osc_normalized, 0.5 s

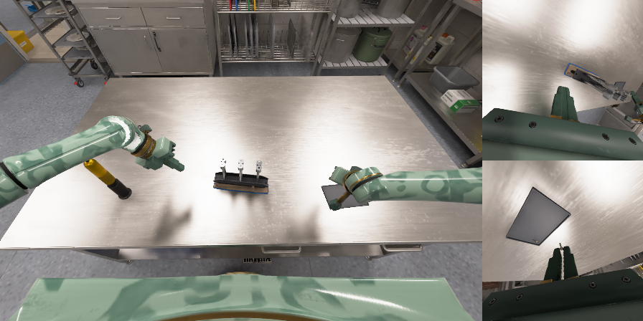R 437 -346 862, 54 -24 -81, 50 86 8, 6. L 460 202 902, 5 -50 -86, 9 -86 50, 0. Base. Head 0 55. Camera 117 0 1430, 57 0 -82, 0 -100 0

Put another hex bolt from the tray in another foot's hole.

[0.041, 0.666, 0.254, -0.085, -0.427, 0.252, 1.00, 0.000, 0.000, 0.000, 0.000, 0.000, 0.000, 0.99, 0.000, 0.000, 0.000, 0.000, 0.000]
